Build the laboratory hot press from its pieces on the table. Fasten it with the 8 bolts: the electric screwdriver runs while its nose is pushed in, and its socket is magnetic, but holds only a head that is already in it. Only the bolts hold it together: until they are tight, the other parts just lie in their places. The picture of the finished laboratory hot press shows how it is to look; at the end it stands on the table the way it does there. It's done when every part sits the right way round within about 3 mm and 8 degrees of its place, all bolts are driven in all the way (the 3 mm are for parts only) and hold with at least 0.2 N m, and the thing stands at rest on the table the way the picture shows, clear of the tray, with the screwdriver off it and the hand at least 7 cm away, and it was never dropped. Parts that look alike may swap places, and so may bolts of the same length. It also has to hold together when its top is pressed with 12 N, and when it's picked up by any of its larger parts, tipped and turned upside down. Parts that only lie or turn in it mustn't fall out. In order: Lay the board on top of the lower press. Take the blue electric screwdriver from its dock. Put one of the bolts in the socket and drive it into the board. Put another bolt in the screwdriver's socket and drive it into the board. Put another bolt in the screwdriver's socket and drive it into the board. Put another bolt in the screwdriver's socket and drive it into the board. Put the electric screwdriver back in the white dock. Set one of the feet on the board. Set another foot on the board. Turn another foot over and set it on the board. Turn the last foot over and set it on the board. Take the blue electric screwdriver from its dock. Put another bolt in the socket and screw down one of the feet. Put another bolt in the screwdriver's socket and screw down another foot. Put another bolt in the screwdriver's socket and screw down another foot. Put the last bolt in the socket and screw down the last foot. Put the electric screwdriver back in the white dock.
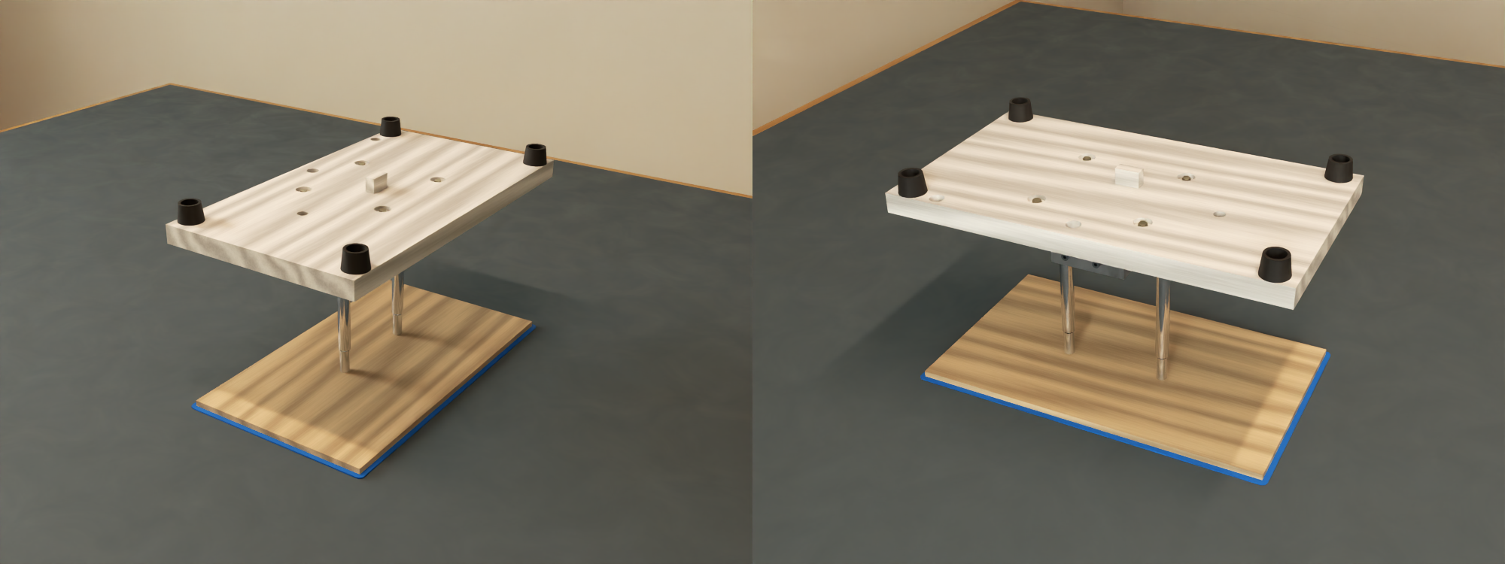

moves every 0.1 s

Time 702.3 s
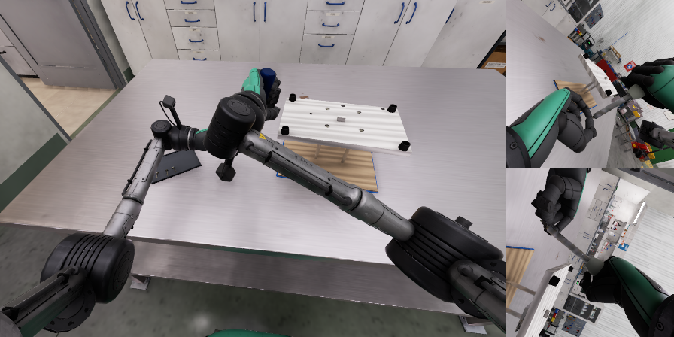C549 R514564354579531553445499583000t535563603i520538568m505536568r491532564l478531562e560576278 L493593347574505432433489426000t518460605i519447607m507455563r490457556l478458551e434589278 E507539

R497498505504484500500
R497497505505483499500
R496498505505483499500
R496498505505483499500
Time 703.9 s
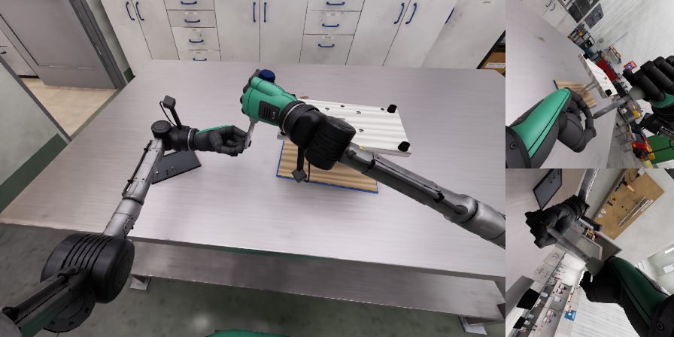C549 R503561361505507600401491506000t535563603i520538568m505536568r491532564l478531561e594570267 L493593347574505432433489426000t517459606i519446608m507455563r490457556l478458551e434589279 E507539

R498499500501494499500i501508488
R498499501
R499499500500498500500
hold
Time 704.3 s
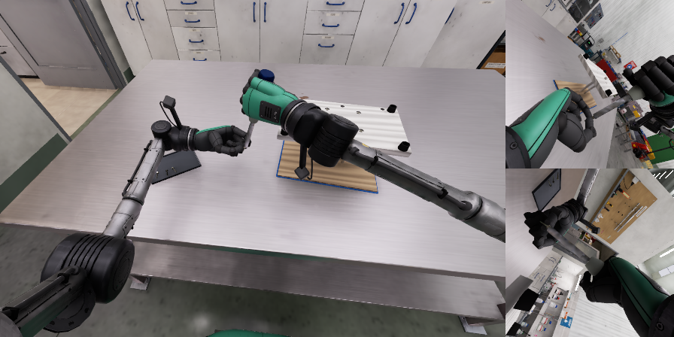C549 R502561362500506600400492501000t535563603i520538568m505536568r491532564l478531561e595569268 L493593347574505432433489426000t517459606i519446608m507455563r490457556l478458551e434589279 E507539

hold
Rr498509490
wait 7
Rm500508492r499509490
hold
hold
hold
hold
hold
R500500500499500499500
hold
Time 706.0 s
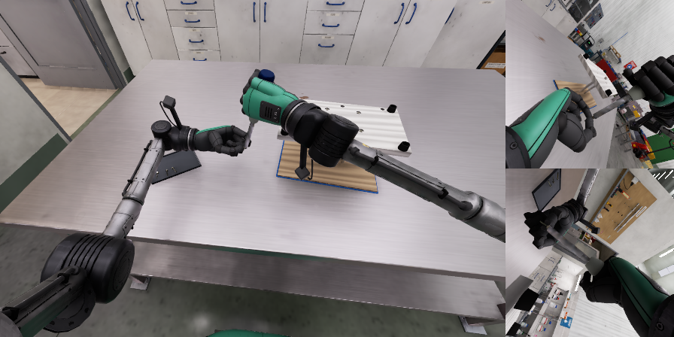C549 R502561362500506600400492501000t535563603i520538568m505536568r491532564l478531561e596568268 L493593347574505432433489426000t517459606i519446608m507455563r490457556l478458551e434589279 E507539

Lt502495497
hold
Rr500509490l500510487
hold
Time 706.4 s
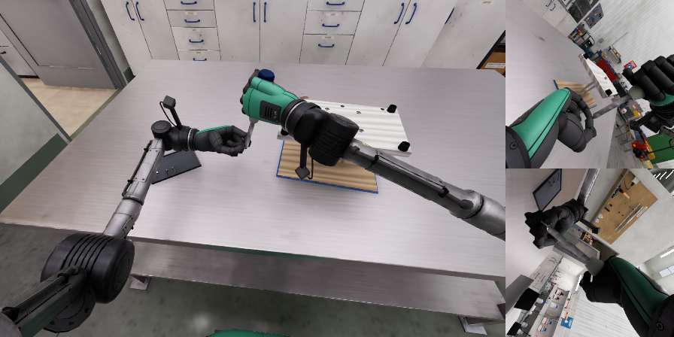C549 R502561362500506600400492501000t535563603i520538568m505536568r491532564l479531561e596568268 L493594347574505432433489426000t518459606i519446608m507455563r490457556l478458551e434589279 E507539

R500499499
hold
Rl499510487
hold
Rr499509490
hold
hold
hold
Rr498509490
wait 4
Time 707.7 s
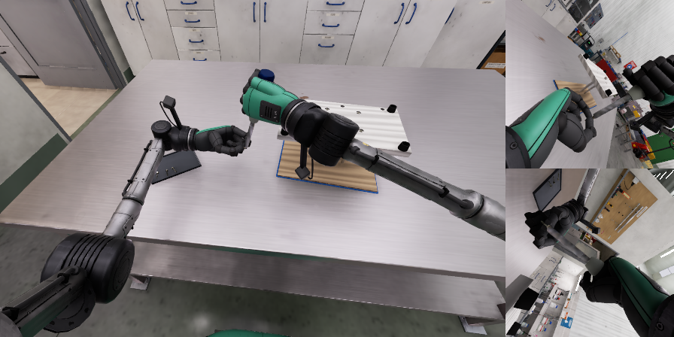C549 R502561362500506600400492501000t535563603i520538568m505536568r490532564l478531561e596568268 L493593347574505432433489426000t518459606i519446608m507455563r490457556l478458551e434589279 E507539

R501498499
R500497499
hold
hold
R499500500r499509490
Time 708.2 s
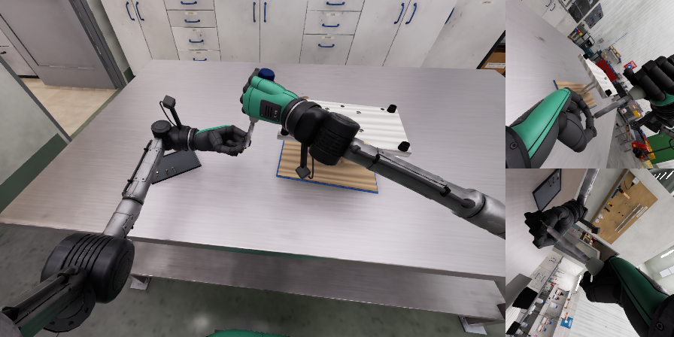C549 R502560362500506600400493501000t535563603i520538568m505536568r490532564l478531561e596568268 L493593347574505432433489426000t518459606i519447607m507455563r490457556l478458551e434589279 E507539

R499501500
hold
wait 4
Rl499510488
Rr500509490
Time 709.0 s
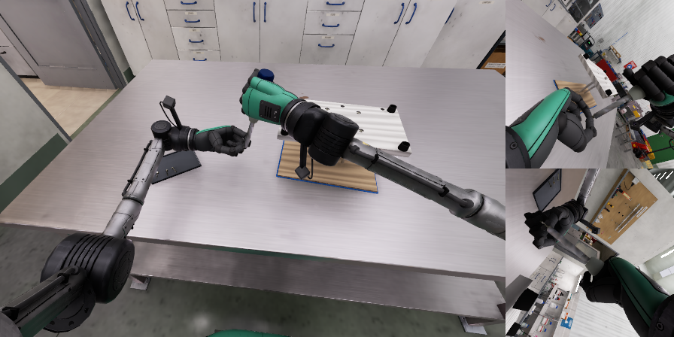C549 R502561362500506600400492501000t535563603i520538568m505536568r491532564l478531561e596568268 L493593347574505432433489426000t518459606i519447607m507455563r490457556l478458551e434589279 E507539

hold
Rm500507491
hold
hold
hold
Rr499509490
hold
Rm500508492
hold
hold
Rr498509490l499511488 Lt501495497
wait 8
Rr499509490
Ri501508489
hold
hold
hold
hold
Lt500495497
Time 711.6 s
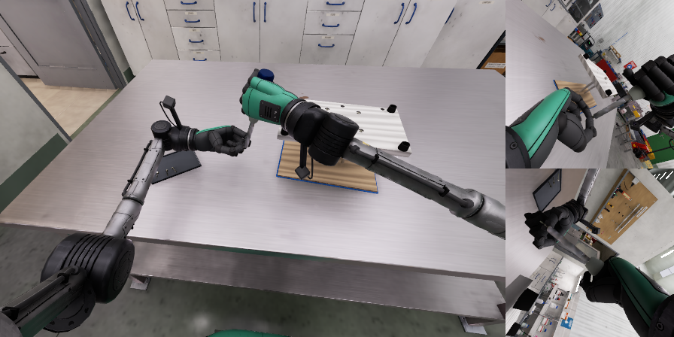C549 R502561362500507600400493501000t535563603i520538568m506536568r491532564l478531561e596568268 L493593347574505432433489426000t518459606i519447607m507455563r490457556l478458551e434589279 E507539

Rr500509489
hold
Lt501495497
R499497500m499508492r499509490
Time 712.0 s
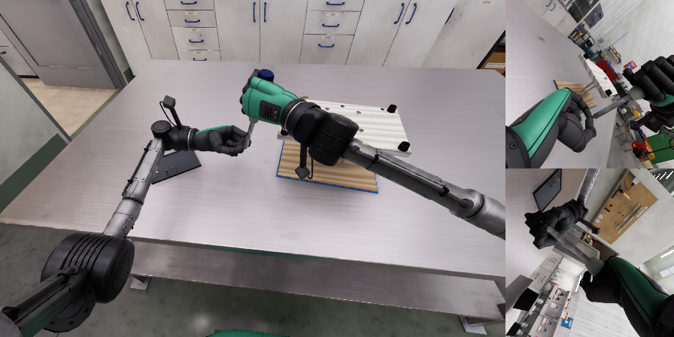C549 R502561362500506600400493501000t535563603i520538568m506536568r491532564l478531561e596568268 L493593347574505432433489426000t518459606i519447607m507455563r490457556l478458551e434589279 E507539

R499496500
R498497500
R497499500
R498501500
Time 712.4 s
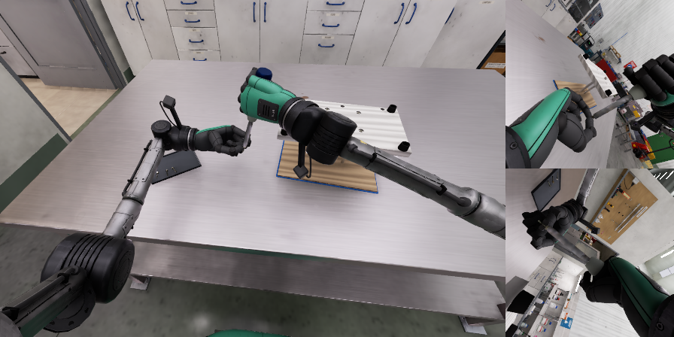C549 R501560362500506600400493501000t535563603i520538568m505536568r491532564l478531561e595568269 L493593347574505432433489426000t518459606i519447607m507455563r490457556l478458551e434589279 E507539

R499501500
hold
Rm500508492
Rl499510487
hold
Rr498509490
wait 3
Rr499509490
hold
Ri500508488l500511488
hold
hold
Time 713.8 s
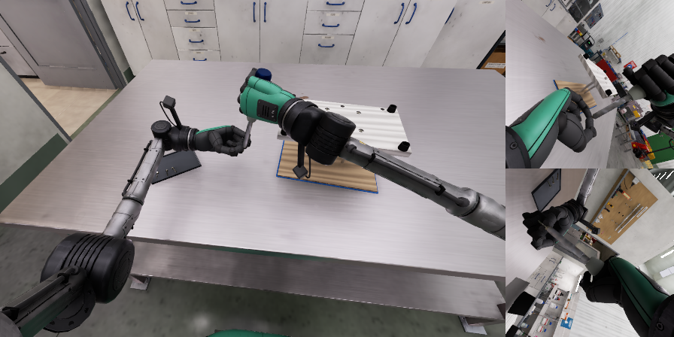C549 R501561362500506600400493501000t535563603i520538568m505536568r491532564l479531561e595568269 L493593347574505432433489426000t518459606i519447607m507455563r490457556l478458551e434589279 E507539

Rl499510487
hold
hold
Ri501508488m500508492 Li501504498
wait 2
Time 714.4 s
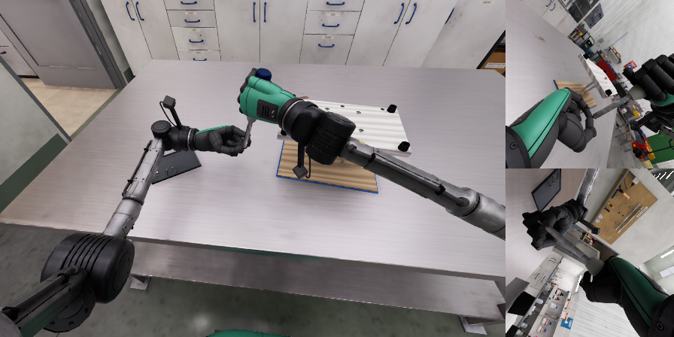C549 R501561362500506600400493501000t535563603i520538568m505536568r491532564l478531561e595568269 L493593347574505432433489426000t518459606i519446607m507455563r490457556l478458551e434589279 E507539

hold
Rl499510488
hold
hold
hold
Rr500509490
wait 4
Rr499509491
Rm501507491
hold
hold
hold
Rm500508492
hold
Rm499508492r498509490
R501498499
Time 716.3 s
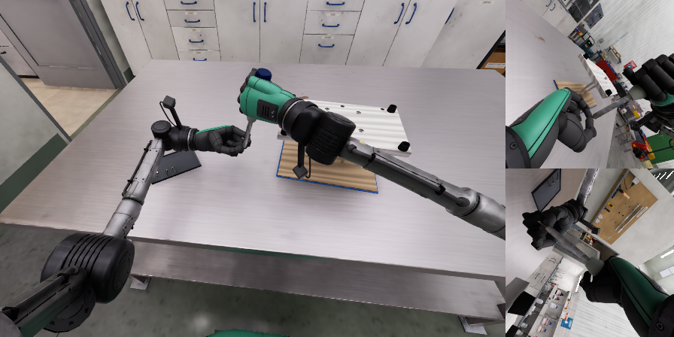C549 R501561362500506600400493501000t535563603i520538568m506536568r491532564l478531561e595568269 L493593347574505432433489426000t518459606i519446607m507455563r490457556l478458551e434589279 E507539

R501497499
R501497500
hold
R500500500r499509490
R499501500
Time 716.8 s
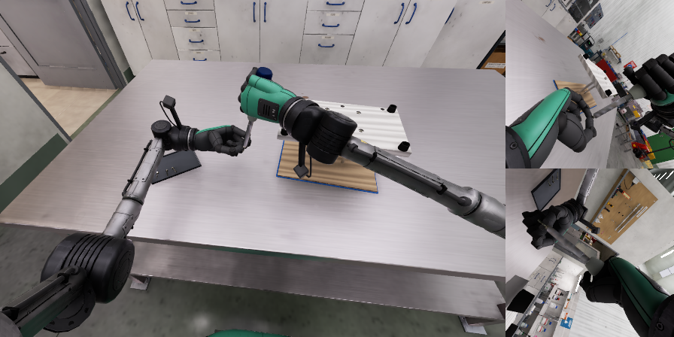C549 R501560362500506600400493501000t535563603i520538568m505536568r490532564l478531561e595568269 L493593347574505432433489426000t518459606i519446608m507455563r490457556l478458551e434589279 E507539

R499501500
hold
hold
R500500499
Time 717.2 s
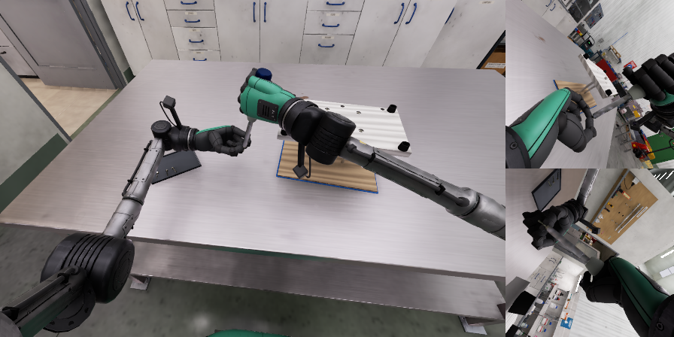C549 R501561362500506600400493501000t535563603i520538568m505536568r491532564l478531561e595568269 L493593347574505432433489426000t518459606i519446608m507455563r490457556l478458551e434589279 E507539

hold
hold
hold
hold
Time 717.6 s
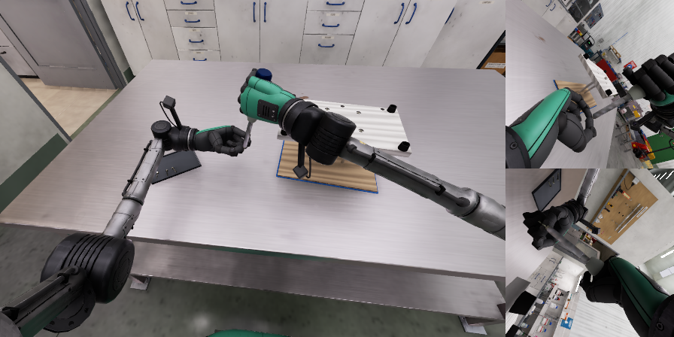C549 R501561362500506600400493501000t535563603i520538568m505536568r491532564l478531561e595568269 L493594347574505432433489426000t518459606i519446608m507455563r490457556l478458551e434589279 E507539

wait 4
Rr500509490 Lt502495497
hold
hold
hold
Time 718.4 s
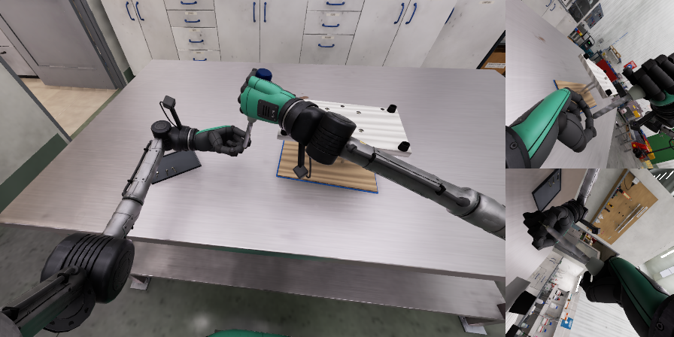C549 R501561362500507600400493501000t535563603i520538568m505536568r491532564l478531561e595568269 L493593347574505432433489426000t518459606i519446608m507455563r490457556l478458551e434589279 E507539

Rr499509490
hold
hold
Ri501508488
Rm500508492
hold
hold
Rl500511487
hold
Rr498509490
hold
hold
Rl500509488
Rl499509488
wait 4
Rr499509489
hold
hold
hold
R500500500500501501500r500509490
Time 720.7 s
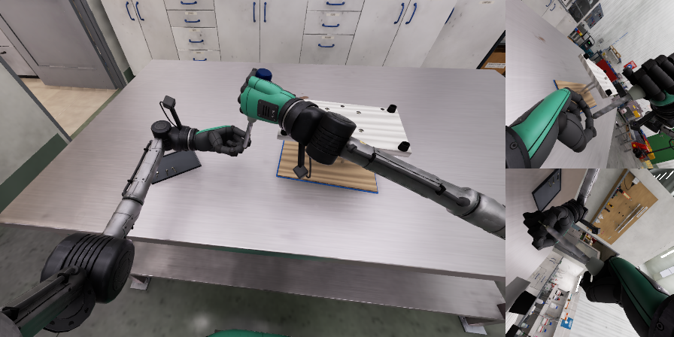C549 R501561362500507600400493501000t535563603i520538568m505536568r491532563l478531561e595568269 L493593347574505432433489426000t518459606i519446608m507455563r490457556l478458551e434589279 E507539

R501500500500503501500
R502500499499505500500
R502500499498507500500r499509490
R503501499498509501500
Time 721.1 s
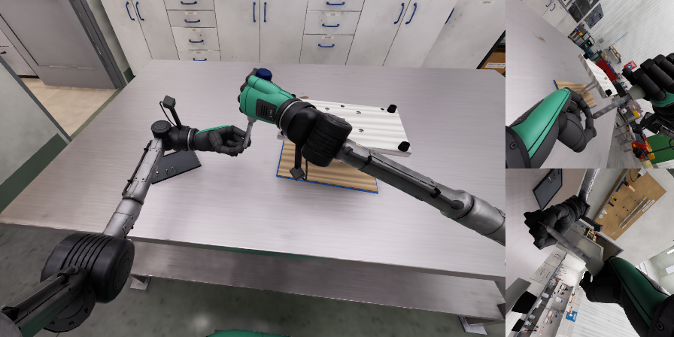C549 R502561362508509599401492509000t535563603i520538568m505536568r491532564l478531561e593569269 L493593347574505432433489426000t518459606i519446608m507455563r490457556l478458551e434589279 E507539

R504501498497511501500
R504501498497514501500l500509488
R505501498496516501500
R505502498496517501500
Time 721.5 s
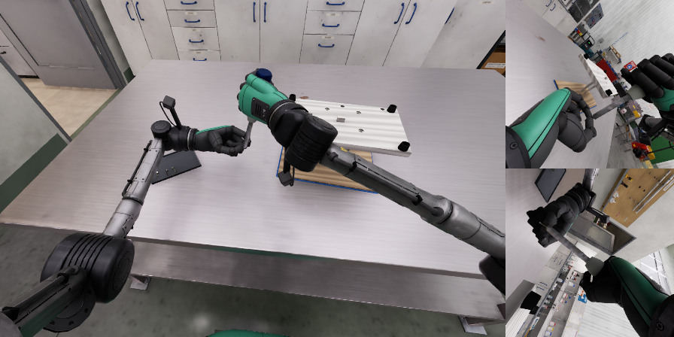C549 R505562362527515595404492528000t535563603i520538568m505536568r491532563l478531561e588573270 L493593347574505432433489426000t518459605i519446608m507455563r490457556l478458551e434589279 E507539

R505501497496517501500
R506502496496518501500
R506502495496518502500
R505502495495518502500
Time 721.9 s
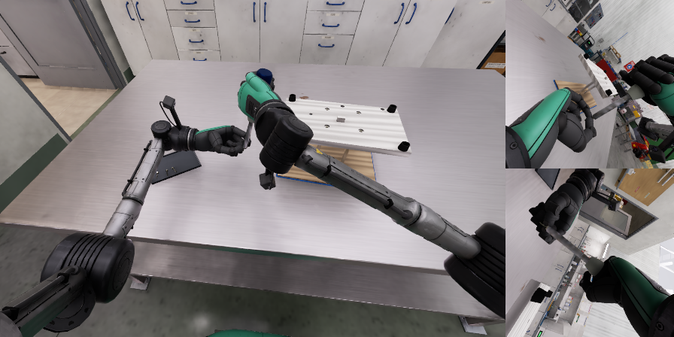C549 R509563360549521585414493551000t535563603i520538567m505536568r491532563l478531561e579577272 L493594347573505432433489426000t518459605i519446608m507455563r490457556l478458551e434589279 E507539

R504501495495518501500
R503501495495518501500
R503501494496518501500e474499509
R503501494496518501500i501509489r498509491
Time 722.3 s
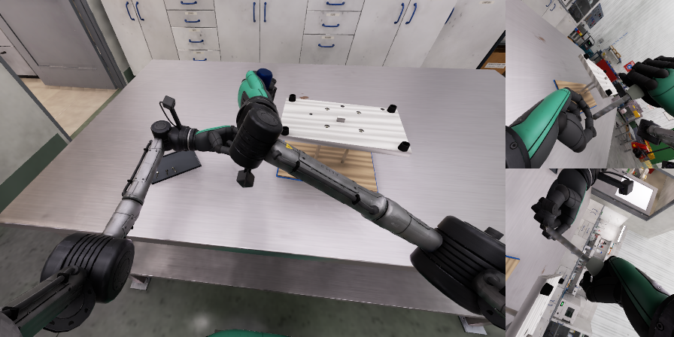C549 R511564357568527568430497571000t535563603i520538567m505536568r491532563l478531561e569578275 L493594347574505432433489426000t518459605i519446608m507455563r490457556l478458551e434589279 E507539

R503501494496518502500
R502501493495518502500l500509489
R502501493495517502500
R501500494496516501500 Lt503495498i501505497
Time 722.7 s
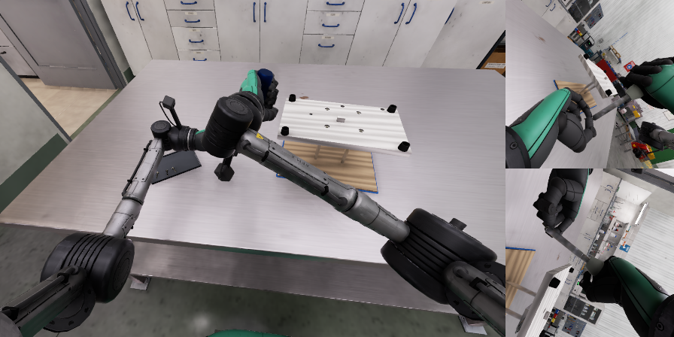C549 R513565354580532550447501585000t535563603i520538567m505536568r490532563l478531561e559577278 L493593347574505432433489426000t517459605i519446608m507455563r490457556l478458551e434589279 E507539

R500499494497515501500
R500499495498512501500r499509491e484492506 Lt501498500i500504497
R500500496498509501500 Lt499499501m500500501r500500501l500500501
R500499498498507501500e494491506 Lt500498500
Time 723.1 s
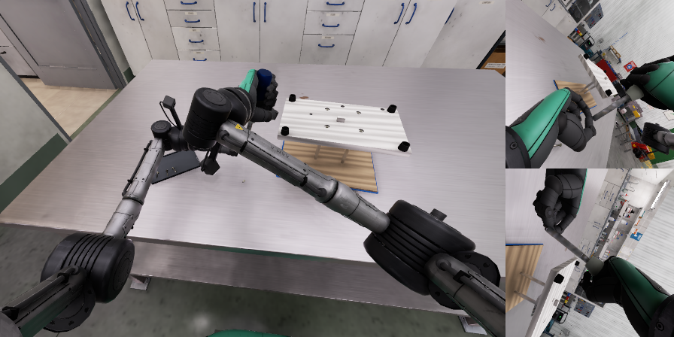C549 R514566352587534534462505592000t535563603i520538567m505536568r490532563l478531561e552574280 L493593347574505432433489426000t518457604i519447607m507455563r490457556l478458551e434589279 E507539

R500499499499505501500 Li501504498
R500499499500503501500e500494504 Lt501497499i501505498m500500499
Lr500500499
Rr500509491 Li501504498
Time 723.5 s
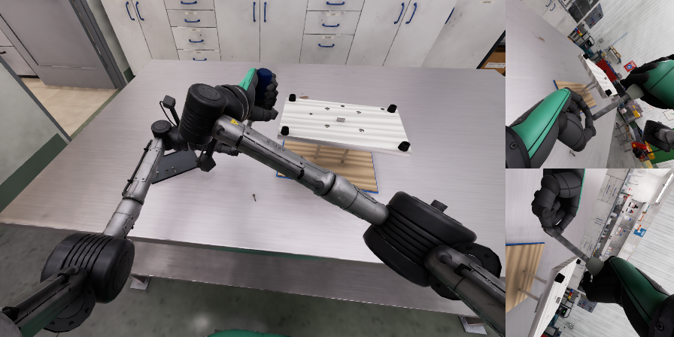C549 R514566351589535530466505594000t535563603i520538567m505536568r491532563l478531561e552572282 L493593347573505432433489426000t518458605i519448608m507455563r490457557l478458552e434589279 E507539

Rl500508488 Li501505497
Ll500500499
Rl499510487
Ri500509489r499509491
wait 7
Ri501509490
hold
hold
Rr498509491
hold
hold
Rr499509491
hold
hold
hold
hold
hold
Ri501508489
hold
hold
Lt501496498
hold
hold
Rr500509491
hold
hold
R500498499
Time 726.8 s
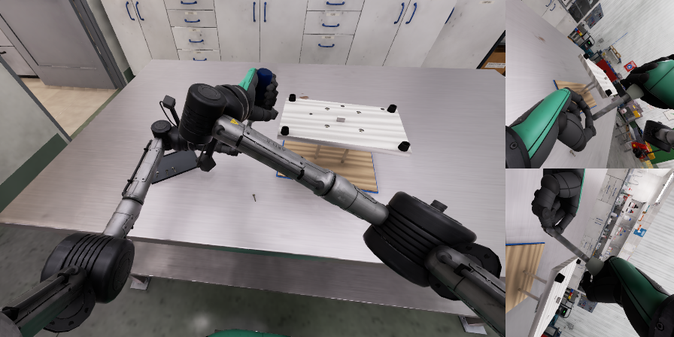C549 R514565351589535530466505594000t535564603i520538567m505536568r491532563l478531561e552572282 L493593347574505432433489426000t518458605i519448608m507455563r490457556l478458551e434589279 E507539

R501496499r499509491
R501494499
R502493499 Lm500499500
R501493499
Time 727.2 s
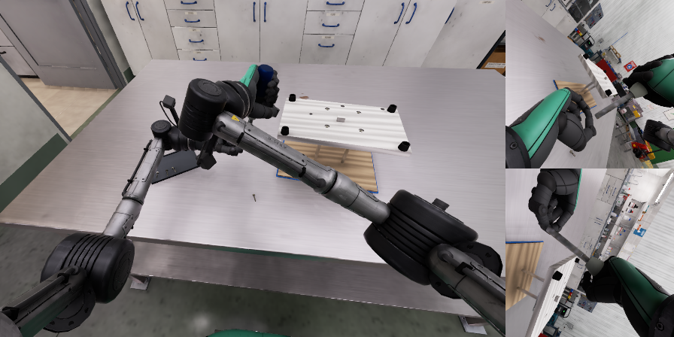C549 R515563351589535530466505594000t535564603i520538567m505536568r491532563l478531561e552571282 L493593347574505432433489426000t518458605i519448608m507455563r490457556l478458551e434589279 E507539

R499501500l499511487
hold
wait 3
R500499499
Rr498509491
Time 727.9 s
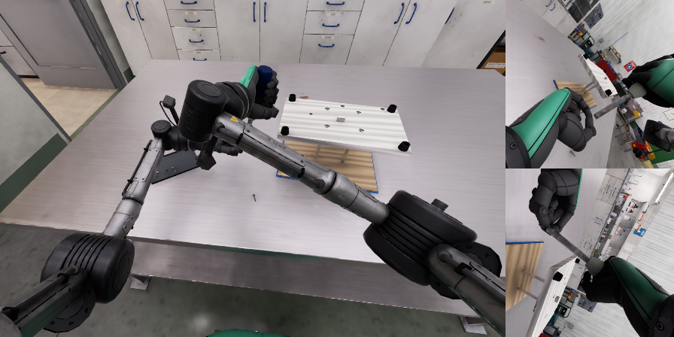C549 R514564351589535530466505594000t535564603i520538567m505536568r491532563l478531561e552571282 L493593347574505432433489426000t518458605i519448608m507455563r490457556l478458551e434589279 E507539

hold
hold
R502495500
R504492500
R503493500
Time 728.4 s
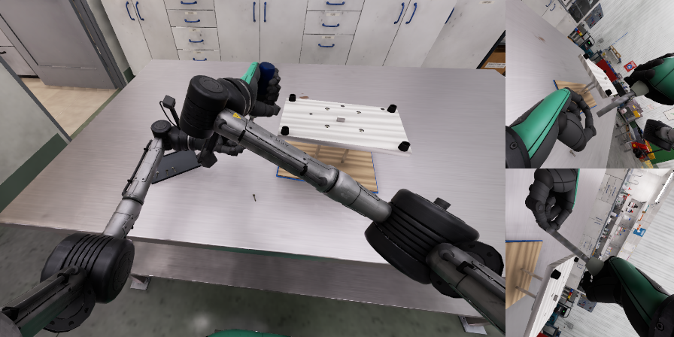C549 R515562351589535530466505594000t535564603i520538567m505536568r490532563l478531561e552571282 L493593347574505432433489426000t518458605i519448608m507455563r490457556l478458551e434589278 E507539

Rr499509491
hold
R500499499
hold
hold
hold
hold
hold
Rr500509491
hold
hold
hold
hold
hold
hold
Rr499509492
hold
hold
hold
Rr498509491
hold
hold
hold
Rr499509491
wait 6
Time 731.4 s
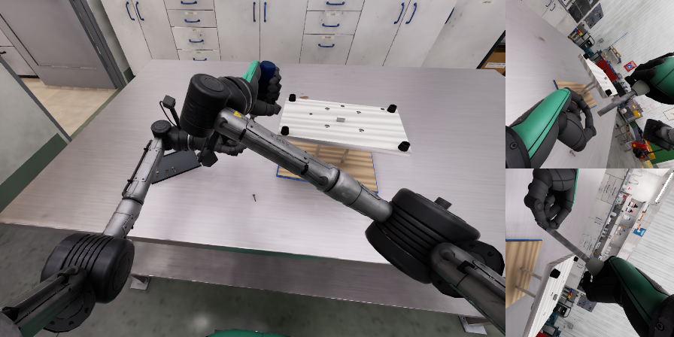C549 R515562351589535530466505594000t535564603i520538567m505536568r491532563l478531561e552571282 L493593347574505432433489426000t518458605i519448608m507455563r490457556l478458551e434589279 E507539

R500497500
R501496499
R501495499
Rr500509491
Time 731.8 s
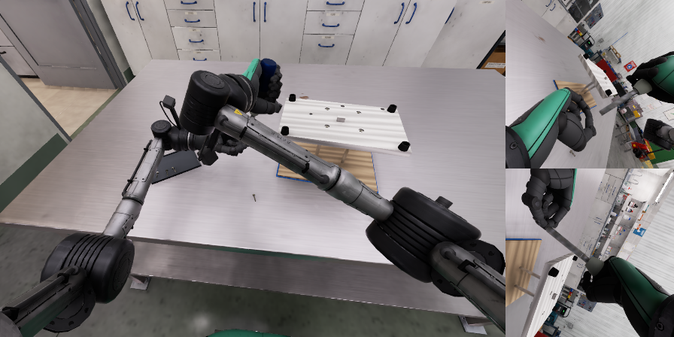C549 R516561351589535530467505594000t535564603i520538567m505536568r491532563l478531561e552570283 L493593347574505432433489426000t518458605i519448608m507455563r490457556l478458551e434589279 E507539

R500497500
hold
Rr499509491
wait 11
Rr498509491
hold
hold
hold
hold
hold
hold
Rr499509490
hold
hold
hold
hold
hold
Rr500509491
Ri501509490
hold
Rr499509491
hold
hold
hold
hold
hold
hold
hold
hold
hold
Ri500508489
hold
Rr498509491
hold
hold
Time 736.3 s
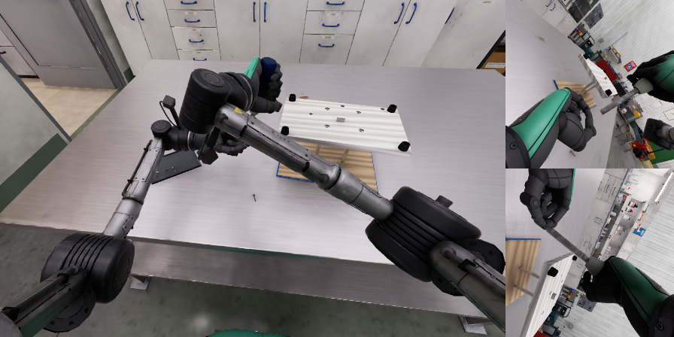C549 R516561351589535530467505594000t535564603i520538567m505536568r491532563l478531561e552570283 L493593347574505432433489426000t518458605i519448608m507455563r490457556l478458551e434589279 E507539

hold
Rr499509491
hold
hold
Ri501508489
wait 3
R500498499
R501497499
R501496499
R501496499r500509491
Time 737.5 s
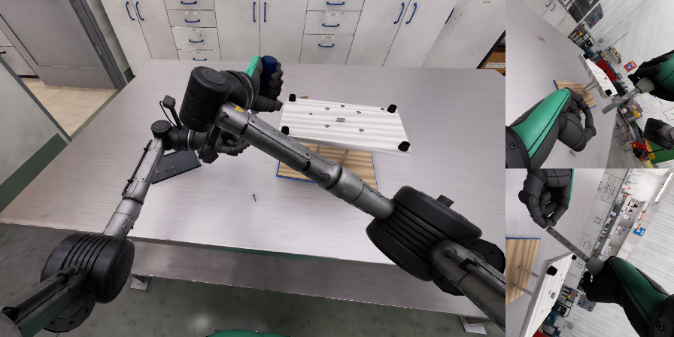C549 R516560351589535530467505594000t535564603i520538567m505536568r491532563l478531561e552570283 L493593347574505432433489426000t518458605i519448608m507455563r490457556l478458551e434589279 E507539

R501496499
hold
R500499500
hold
hold
hold
Rr499509491
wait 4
Rr498509492
hold
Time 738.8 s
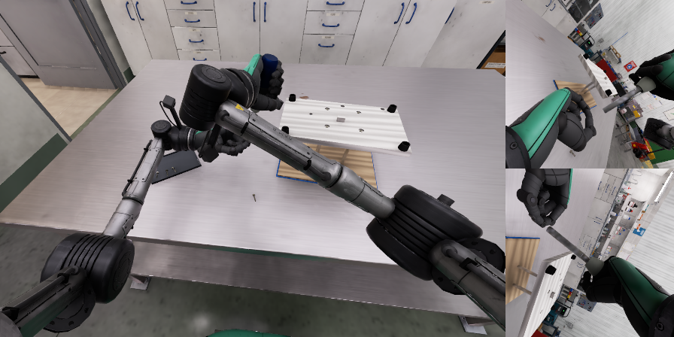C549 R516559351589535530466505594000t535564603i520538567m505536568r491532563l478531561e553570283 L493593347574505432433489426000t518458605i519448608m507455563r490457556l478458551e434589279 E507539

hold
Rr499509491
Rm499508493
hold
hold
hold
hold
Rm500508493
hold
hold
hold
Rm500508492
Rr500509491
hold
hold
Rr499509491
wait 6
R501497499500499501500m500508492
R503487501499497501500
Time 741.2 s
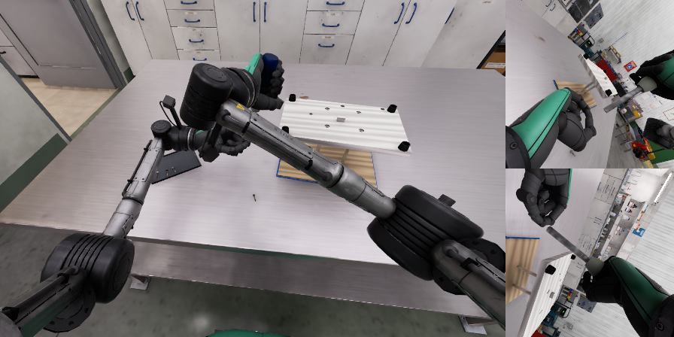C549 R516559351588536531465505594000t535564603i520538567m505536568r491533563l478531561e553570283 L493593347574505432433489426000t518458605i519448608m507455563r490457556l478458551e434589278 E507539

R507479504498495500500
R510479511496490499500
R513484518493485499500
R518488522491483499500
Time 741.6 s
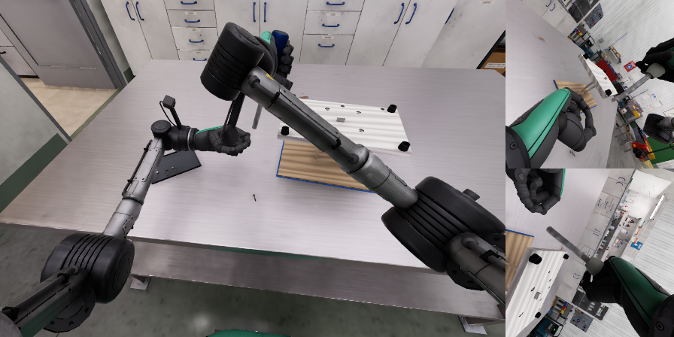C549 R521551357583537542451513586000t535564603i520538567m506536568r491533563l478531561e558567284 L493593347574505432433489426000t518458605i519448608m507455563r490457556l478458551e434589279 E507539

R521490523491483500500r498509491
R522494524492482500500
R521496523492482501500e529492498
R521497522493482502500
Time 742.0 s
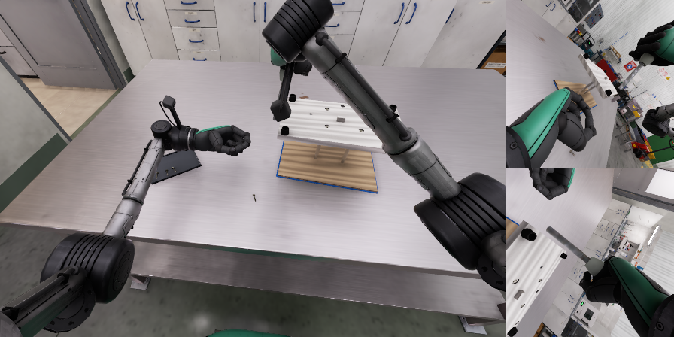C549 R529549368571542557431523569000t535564603i520538567m505536567r490532563l478531561e568565284 L493593347574505432433489426000t518458605i519448608m507455563r490457556l478458551e434589279 E507539

R520495520495482502500
R520496518497481502500
R519494515500480502500
R518493511503481502500r499509491
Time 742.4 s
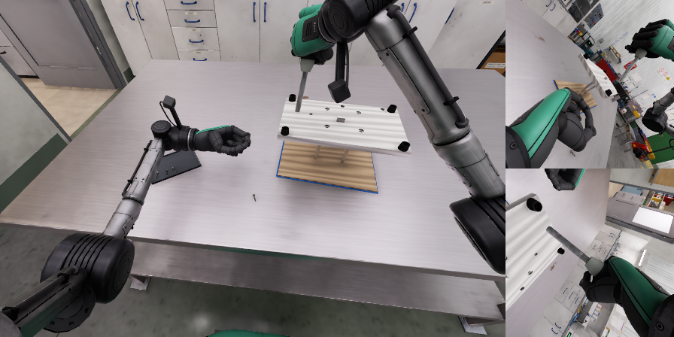C549 R537547376552545573415523547000t535564603i520538567m506536567r490532563l478531561e578564281 L493593347574505432433489426000t518458605i519448608m507455563r490457556l478458551e434589278 E507539

R517490508505482501500
R517488505507482501500m500508493
R516488502509483501500r500509491
R515488500510484500500
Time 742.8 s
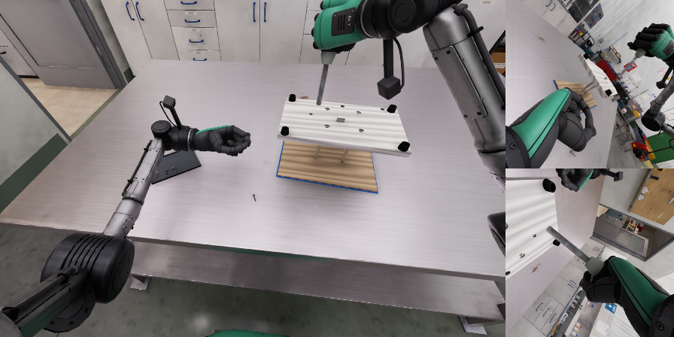C549 R543542378531536588405518526000t535564603i520538567m506536567r491532563l478531561e588565276 L493593347574505432433489426000t518458605i519448608m507455563r490457556l478458551e434589279 E507539

R514489498510484499500
R514488497511484499500
R514488496511485499500
R513490497509485499500
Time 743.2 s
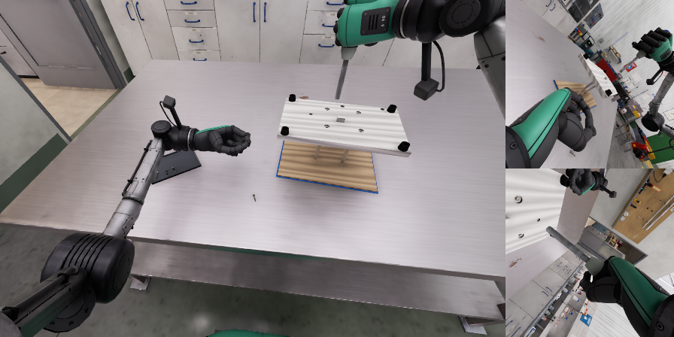C549 R548537377511520597402518507000t535564603i520538567m506536567r491532563l478531561e596566269 L493593347574505432433489426000t518458605i519448608m507455563r490457556l478458551e434589279 E507539

R512492497508486498500r499509491
R510493498506489499500
R508495499503492499500i501509490
R504497500
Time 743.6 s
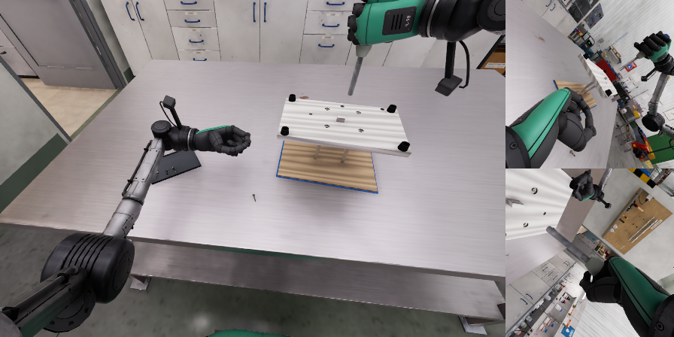C549 R551535377496512599402519494000t535564603i520538567m506536567r491532563l478531561e599566266 L493593347574505432433489426000t518458605i519448608m507455563r490457556l478458551e434589279 E507539

hold
hold
hold
hold
Rr498509491
hold
hold
R500499499
Rr499509491
hold
hold
hold
Rm499508493
hold
hold
hold
hold
Rm500508493
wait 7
Rr500509492
hold
Rl500511487
hold
hold
Rr499509491
hold
hold
Rl499510487
Ri501508489
Rr498509491
hold
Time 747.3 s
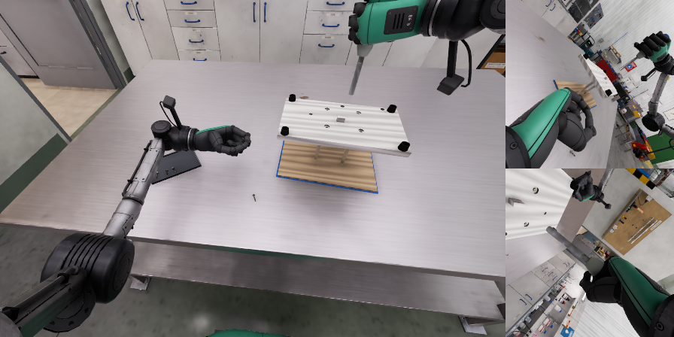C549 R551534377496513599402519494000t535564603i520538567m506536567r491532563l478531561e599566266 L493593347574505432433489426000t518458605i519448608m507455563r490457556l478458551e434589279 E507539

Rl499510487
hold
hold
Rr499509492
hold
hold
hold
Rm500508493
hold
Ri500509490
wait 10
Ri501508489r500509491
hold
hold
hold
hold
hold
Rr499509492
hold
hold
hold
Rr498509491
hold
hold
hold
Lt500498499i500502498m500501502r500500501l501500501
Lt500504500i499497499m500502506r500501504l501502503
Lt500508501i499493500m499501507r500502509l501502507
Rl500511487 Lt500509502i499493501r500502507l501502507
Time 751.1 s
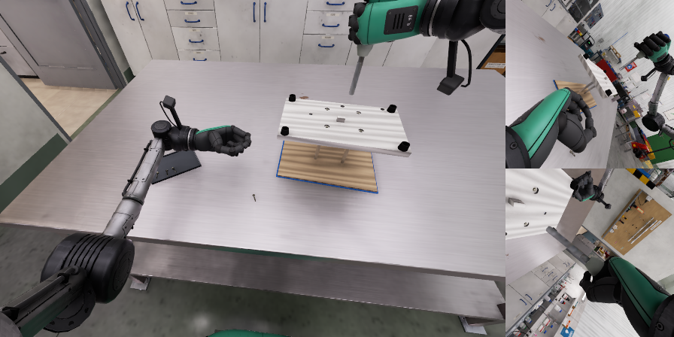C549 R551534377496513599402519494000t535564603i520538567m506536567r490532563l478531560e599566266 L493593347574505432433489426000t518461605i519444607m507456568r490459561l479460554e434589279 E507539

Rr499509492 Li499495501m500500502
Ri501509490 L499499500m500500502r500500502l500500502
L493499506m500500502l500500501
L485500514501501501500m500500502
